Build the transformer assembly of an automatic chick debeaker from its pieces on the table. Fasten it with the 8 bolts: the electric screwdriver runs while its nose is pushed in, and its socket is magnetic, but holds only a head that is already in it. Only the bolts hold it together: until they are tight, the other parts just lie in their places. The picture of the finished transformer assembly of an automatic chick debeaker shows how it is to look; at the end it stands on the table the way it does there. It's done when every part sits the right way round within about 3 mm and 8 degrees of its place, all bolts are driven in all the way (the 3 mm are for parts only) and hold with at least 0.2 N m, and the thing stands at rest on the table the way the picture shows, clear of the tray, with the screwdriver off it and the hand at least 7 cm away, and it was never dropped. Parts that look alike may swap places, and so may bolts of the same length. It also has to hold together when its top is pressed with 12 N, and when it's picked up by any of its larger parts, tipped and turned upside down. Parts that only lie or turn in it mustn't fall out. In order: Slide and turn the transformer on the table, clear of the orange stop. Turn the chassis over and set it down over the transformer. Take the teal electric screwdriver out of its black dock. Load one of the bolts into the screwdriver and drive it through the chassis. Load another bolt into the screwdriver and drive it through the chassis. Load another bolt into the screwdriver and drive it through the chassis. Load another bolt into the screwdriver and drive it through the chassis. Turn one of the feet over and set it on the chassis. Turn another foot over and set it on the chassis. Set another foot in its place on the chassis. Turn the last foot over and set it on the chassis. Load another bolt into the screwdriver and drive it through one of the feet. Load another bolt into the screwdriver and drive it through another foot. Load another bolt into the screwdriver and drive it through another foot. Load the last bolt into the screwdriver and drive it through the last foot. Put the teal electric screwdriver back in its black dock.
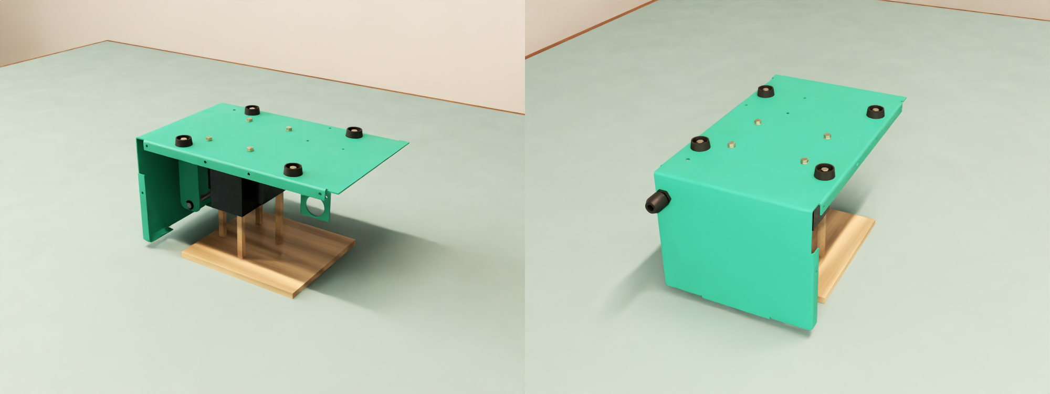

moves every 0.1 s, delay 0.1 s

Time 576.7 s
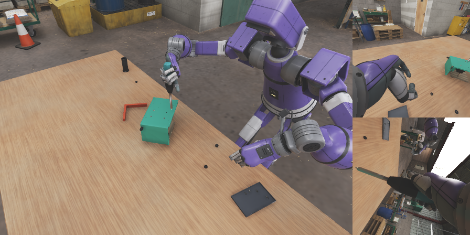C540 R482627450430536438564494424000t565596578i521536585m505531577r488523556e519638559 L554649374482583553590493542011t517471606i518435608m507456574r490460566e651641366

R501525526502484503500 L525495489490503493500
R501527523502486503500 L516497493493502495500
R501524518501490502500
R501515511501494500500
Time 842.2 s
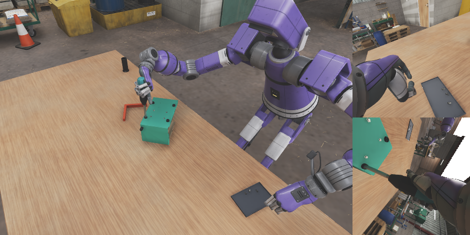C540 R453644451431536437570509429000t564596579i521533579m505530572r489524554e518659534 L579678349485594531589500545001t517465607i518441608m507457574r490460566e677633372

hold
hold
hold
hold
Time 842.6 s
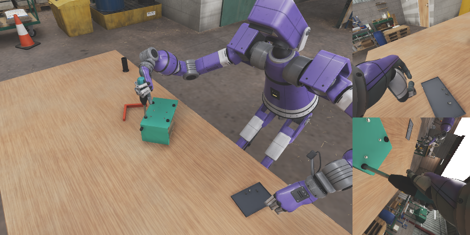C540 R453644451431536437569509429000t564596579i521533579m505530572r489524553e518659534 L579678349485594531589500545001t517465607i518441608m507457574r490460566e677633372

hold
hold
R500502499
R500500499
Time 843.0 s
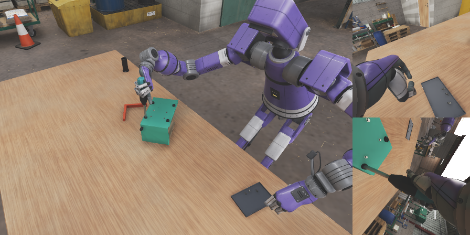C540 R453644451431536437569509429000t564596579i521533579m505530572r489524553e518659534 L579678349485594531589500545001t517465607i518441608m507457574r490460566e677633372

R500499499
R500499499
R500499499
hold
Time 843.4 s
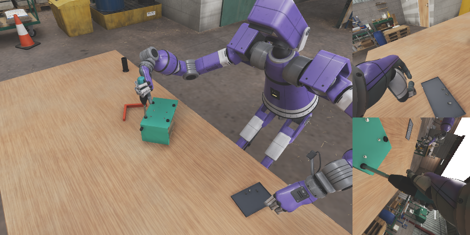C540 R453644451431536437569509429000t564596579i521533579m505530572r489524553e518658534 L579678349485594531589500545001t517465607i518441608m507457574r490460566e677633372

hold
hold
hold
hold
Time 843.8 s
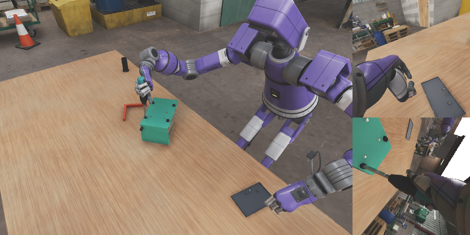C540 R453644451431536437569509429000t564596579i521533579m505530572r489524553e518658534 L579678349485594531589500545001t517465607i518441608m507457574r490460566e677633372

hold
hold
hold
hold
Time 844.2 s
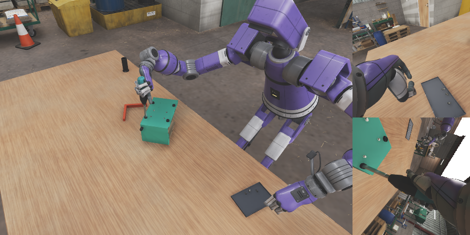C540 R453644450431536437569509429000t564596579i521533579m505530572r489524554e518658534 L579678349485594531589500545001t517465607i518441608m507457574r490460566e677633372

hold
hold
hold
hold
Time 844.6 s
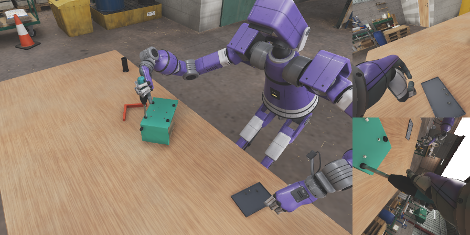C540 R453644450431536437569509429000t564596579i521533579m505530572r489524554e518658534 L579678349485594531589500545001t517465607i518441608m507457574r490460566e677633372

hold
hold
hold
hold
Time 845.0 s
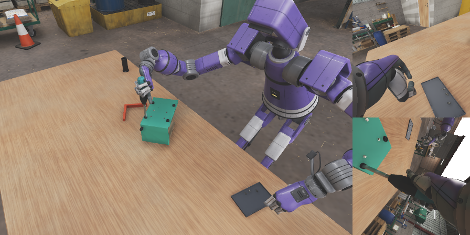C540 R453644450431536437569509429000t564596579i521533579m505530572r489524554e518658534 L579678349485594531589500545001t517465607i518441608m507457574r490460566e677633372

hold
hold
hold
hold
